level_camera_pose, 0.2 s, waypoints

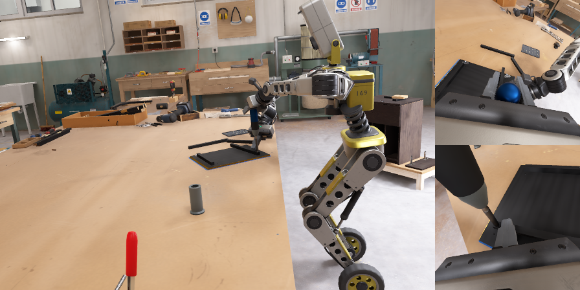R 128 483 1706, -45 60 -66, -83 0 56, 0. L 117 309 1712, -42 51 75, 86 -3 50, 34. Base. Camera 521, -2 26 97, 100 8 0
R532621677455560434417500556000 L529577678458551575586497550034 B500500500

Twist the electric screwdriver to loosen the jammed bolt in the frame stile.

R532625677456561435418500557000 L529577678457552574586499550000
